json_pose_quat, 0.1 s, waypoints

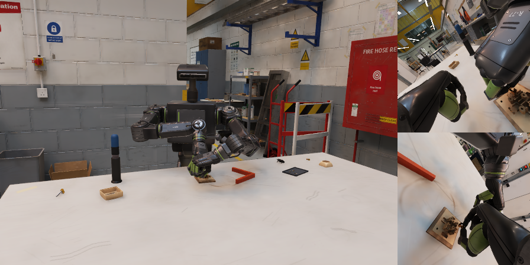R 490 86 38, 16 -20 -97, 92 38 8, 0, tips 18 38 106, 19 57 108, 7 44 66, -10 41 60, -21 40 54. L 589 79 47, -7 -30 -95, -19 94 -28, 0, tips 18 -43 106, 19 -52 107, 6 -45 62, -10 -43 56, -22 -42 51. Base. Camera 1747 189 468, -98 -8 -19, -9 100 1
{"right": {"position": [0.490, 0.086, 0.038], "rotation": [0.124, 0.558, 0.820, -0.039], "gripper": 0.000, "thumb": [0.018, 0.038, 0.106], "index": [0.019, 0.057, 0.108], "middle": [0.007, 0.044, 0.066], "ring": [-0.010, 0.041, 0.060], "little": [-0.021, 0.040, 0.054]}, "left": {"position": [0.589, 0.079, 0.047], "rotation": [0.047, 0.090, -0.984, 0.147], "gripper": 0.000, "thumb": [0.018, -0.043, 0.106], "index": [0.019, -0.052, 0.107], "middle": [0.006, -0.045, 0.062], "ring": [-0.010, -0.043, 0.056], "little": [-0.022, -0.042, 0.051]}, "base": [0.000, 0.000, 0.000]}

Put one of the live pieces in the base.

{"right": {"position": [0.490, 0.086, 0.036], "thumb": [0.018, 0.040, 0.105], "index": [0.019, 0.054, 0.107], "middle": [0.007, 0.044, 0.067], "ring": [-0.010, 0.041, 0.059]}, "left": {"position": [0.589, 0.080, 0.046], "thumb": [0.022, -0.065, 0.088], "index": [0.024, -0.031, 0.090], "middle": [0.006, -0.044, 0.063], "ring": [-0.010, -0.042, 0.057], "little": [-0.021, -0.041, 0.051]}}
